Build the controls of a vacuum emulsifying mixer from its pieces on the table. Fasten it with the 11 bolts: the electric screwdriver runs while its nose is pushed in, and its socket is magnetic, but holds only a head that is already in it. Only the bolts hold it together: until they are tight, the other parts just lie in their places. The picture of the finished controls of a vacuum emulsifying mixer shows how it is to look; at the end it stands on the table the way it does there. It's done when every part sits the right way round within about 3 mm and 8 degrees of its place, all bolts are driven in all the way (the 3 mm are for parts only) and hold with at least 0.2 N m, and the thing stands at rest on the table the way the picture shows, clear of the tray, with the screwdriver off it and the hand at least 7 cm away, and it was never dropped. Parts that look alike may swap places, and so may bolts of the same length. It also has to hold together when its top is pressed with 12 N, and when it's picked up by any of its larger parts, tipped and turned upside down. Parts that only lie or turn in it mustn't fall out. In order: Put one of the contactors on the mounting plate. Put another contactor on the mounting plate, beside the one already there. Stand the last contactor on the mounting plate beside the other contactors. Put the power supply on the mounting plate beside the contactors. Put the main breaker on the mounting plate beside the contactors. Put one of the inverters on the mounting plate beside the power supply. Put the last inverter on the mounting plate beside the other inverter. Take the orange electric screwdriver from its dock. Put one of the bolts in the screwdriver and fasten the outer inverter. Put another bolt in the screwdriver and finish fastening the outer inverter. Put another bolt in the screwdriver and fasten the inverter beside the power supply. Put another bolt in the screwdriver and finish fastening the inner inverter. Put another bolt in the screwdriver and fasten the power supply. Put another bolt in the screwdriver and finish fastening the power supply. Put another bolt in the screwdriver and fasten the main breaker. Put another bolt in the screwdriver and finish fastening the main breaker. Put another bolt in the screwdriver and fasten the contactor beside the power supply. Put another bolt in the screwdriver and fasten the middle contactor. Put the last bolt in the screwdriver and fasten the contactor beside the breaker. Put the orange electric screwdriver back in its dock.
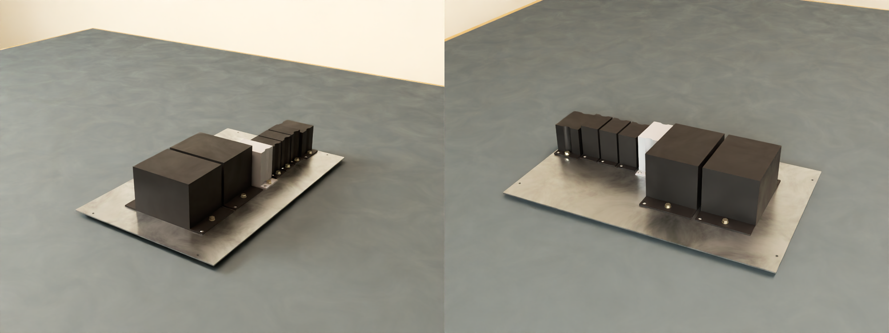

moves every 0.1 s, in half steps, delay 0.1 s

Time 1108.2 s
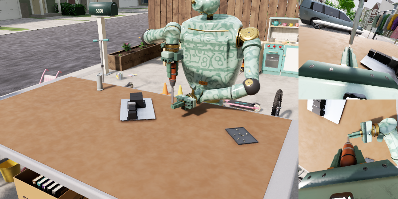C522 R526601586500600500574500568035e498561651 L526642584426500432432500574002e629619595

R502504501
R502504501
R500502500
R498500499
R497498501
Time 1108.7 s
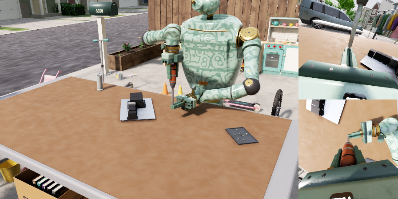C522 R526602586501600499574500568035e497563651 L526642585426500432432500574002e629619595

R499498506500500500500
R501498507
R505498504
R504498500
R504498495
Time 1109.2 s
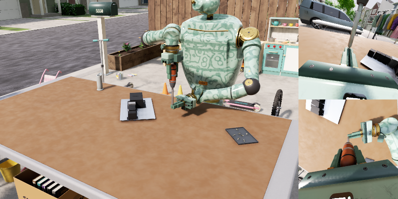C522 R526602586501600499574500568035e497563651 L526642585426500433433500574002e629619595

R503500499501504498500
R501500503500512500500
R500500504500532500500
R500502504500552500500
R501504503500568500500
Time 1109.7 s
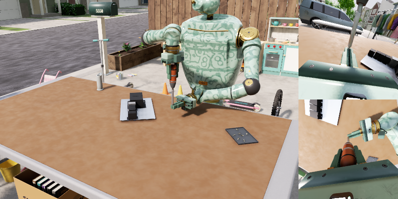C522 R526603586500600499584500555035e497562651 L526642585426500433433500574001e629619595

R501502503500576500500
R501502503501580498500
R501504503500582500500
R501504503500584500500
R502502501500586500500
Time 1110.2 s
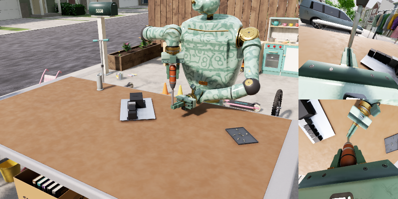C522 R527603586500600499599500488035e496556652 L526642585426501433433500574002e629619595

R502500501503584499500
R502500501503582499500
R502500501500576500500
R501500503500568500500
R501502503500540500500
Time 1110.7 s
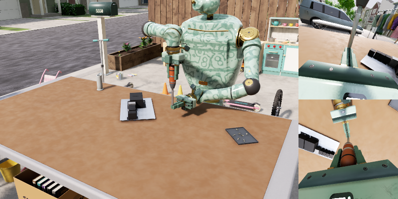C522 R527603585500600499566499425035e498549652 L526642585426500433433500574002e629619594

R501502503502506501500
R501502503502470501500
R501500503500440500500
R501500503500422500500
R501502503502414501500
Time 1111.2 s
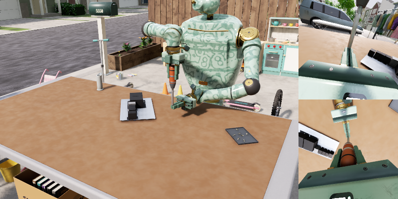C522 R527603586500600499577499436035e498550653 L526642584426500432432500574001e629619595

R501502503502420501500
R499502502501430498500
R498500504501454498500
hold
R501500503502494501500
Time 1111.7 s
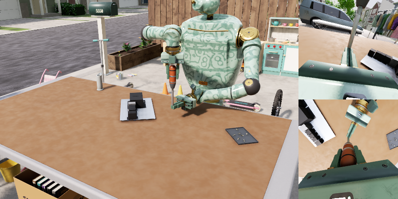C522 R526603586500600499599500486035e496555652 L526642585426500432432500574001e629619595

hold
hold
hold
R501500503500490500500
R501498503500480500500
R501496503503464499500
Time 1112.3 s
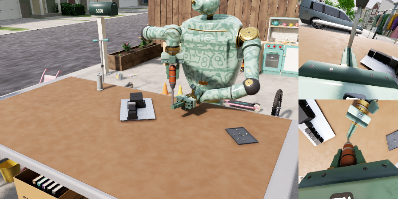C522 R527603586500600499599500489035e496555652 L526642585426500433433500574001e629619595

R499498502503448499500
R501498503502438501500
R499498502500438500500
R499498502500450500500e503522495
R499498502503466499500
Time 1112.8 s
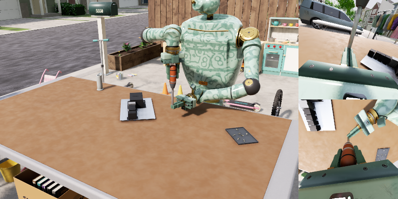C522 R526603586500600499594500533035e496559652 L526642585426500432432500574001e629619595

R502498501502482501500
hold
hold
R501498503
hold
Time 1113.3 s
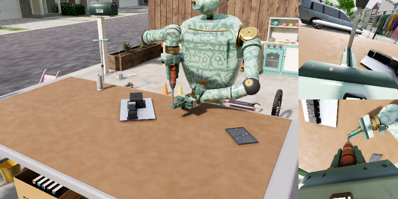C522 R526603586500600499588500548035e497561651 L526642585426500432432500574001e629619595

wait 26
L500498500500500500514
L500498500500500500507
R501498503
hold
hold
R500492500 L507498508
R500484500 L516498514
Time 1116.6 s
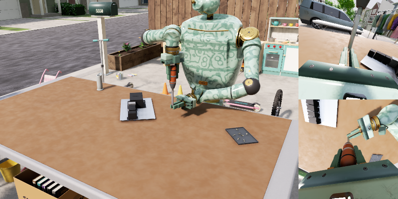C522 R526604586500600500588500548035e497561651 L526642584426500433433500574007e629619595

R501474503 L525500518504500500500
R499464506 L533504515511500501500
R492468516 L539506503524498505500
R484480525500504500500 L542508482540496508500
R471494537500506500500 L547510467557494510500
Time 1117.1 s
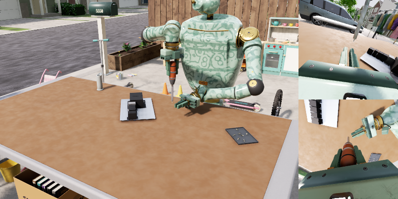C522 R526598587500600499588500548035e496557652 L532643587426505432432492573007e636620595

R463502546501508498500 L557514459572490512500e568474477
R455508558500510500500 L563516455576482512500
R448510568500512500500 L564516453576476512500
R443510575500512500500 L563516455576472512500
R442512576503512499500 L568516455575468509500e555460486
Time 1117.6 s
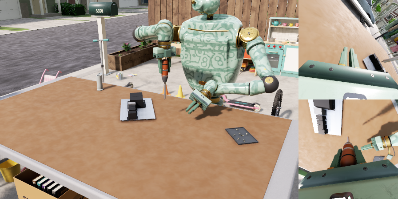C522 R515599600500600499591500541035e482558664 L547647577432539437428447545007e653614591

R443514575503512499500 L571516454573462506500
R446514572502512501500 L569518453569458504500
R447512574502512501500e458516575 L568518455568454501500
R444510575500512500500 L570514456565450498500
R447510570501512498500 L571514458562446496500
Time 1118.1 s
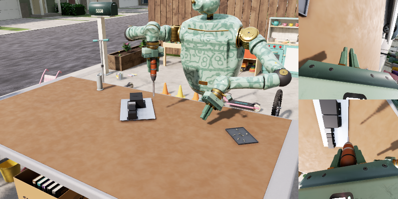C522 R501603619500600499595500531035e469560683 L565651565448571452429433478007e665605588

R452510564502510501500 L570514460559444492500
R463514551502508501500 L572514461554440488500
R469522536500506500500 L572512459552438485500e496468485
R480532524 L572510459548436483500
R491544514 L572506459545434479500
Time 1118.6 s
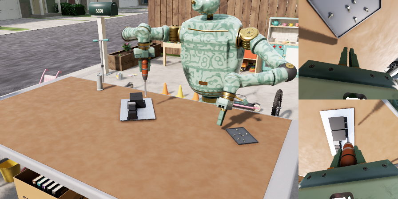C522 R489607633500600499597500523035e463564700 L583655554473593475455465418007e668597584

R499548506502502501500 L568506464537438478500
R502548501 L557504467528446478500
R502538501500500500500 L542504476519460483500
R502524501 L529502485513474486500
R502510501 L517500492506486492500
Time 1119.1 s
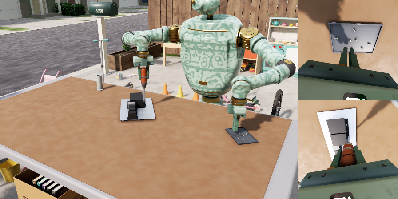C522 R488619634500600500598500522035e463571702 L599657545497600497499497400007e664592581

hold
hold
hold
hold
hold
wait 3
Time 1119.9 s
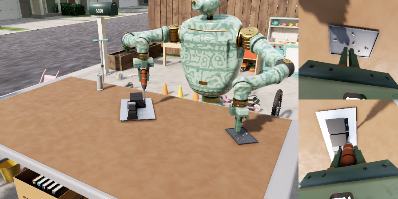C522 R488621634500600499598500522035e463572702 L601657544500600500505500400007e662592580

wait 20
R500498500
R498498499
R498500499
R497502501
R499504502
R502504501
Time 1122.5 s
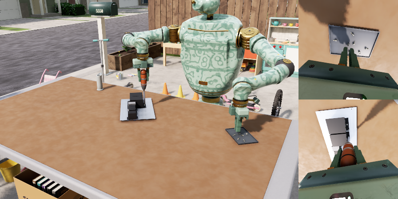C522 R488622634500600499598500522035e463572702 L601657544500600500505500400007e662592580

R502502501
R502502501
hold
R502498501
R501498498
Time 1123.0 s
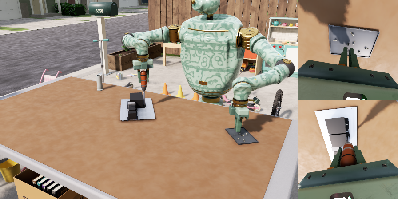C522 R488623634500600499598500522035e463573702 L601657544500600500505500400007e662592580

hold
R499498502
R498498504
R500500504
hold
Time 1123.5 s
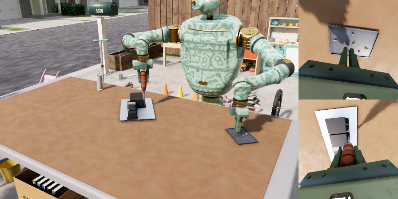C522 R487623634500600499598500522035e463573702 L601657544500600500505500400007e662592580

R501500503
R502500501
hold
hold
hold
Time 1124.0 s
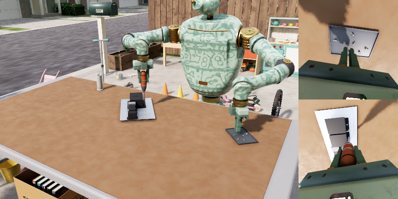C522 R488624634500600499598500522035e463573702 L601657544500600500505500400007e662592580

hold
Re499482502
hold
R500504500
R500510500
R500510500
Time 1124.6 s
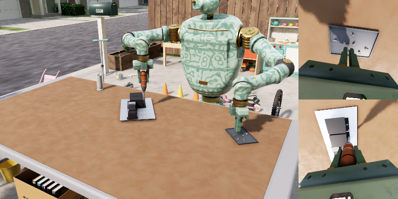C522 R488624634500600499598500522035e463571702 L601657544500600500505500400007e662592581

R501508503
R501508503
hold
R500506500
hold
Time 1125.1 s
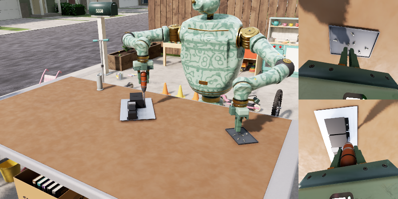C522 R488625634500600499598500522035e463571703 L601657544500600500505500400007e662592581

hold
R501508503
hold
hold
hold
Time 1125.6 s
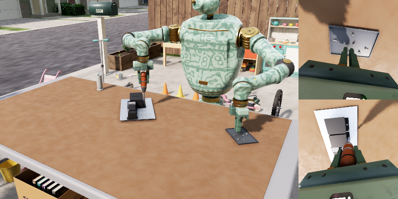C522 R488625634500600499598500522035e463571703 L601657544500600500505500400007e662592581

hold
hold
R500508500
hold
hold
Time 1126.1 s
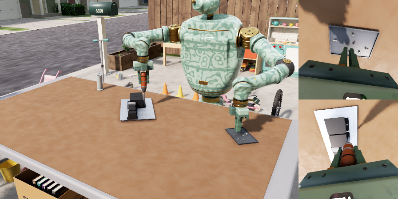C522 R488625634500600499598500522035e463572702 L601657544500600500505500400007e662592581

hold
hold
R501508503
hold
hold
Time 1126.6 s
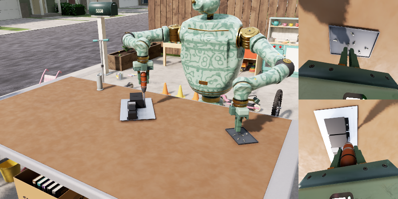C522 R488625634500600499598500522035e463572702 L601657544500600500505500400007e662592581

hold
hold
hold
R500508500
hold
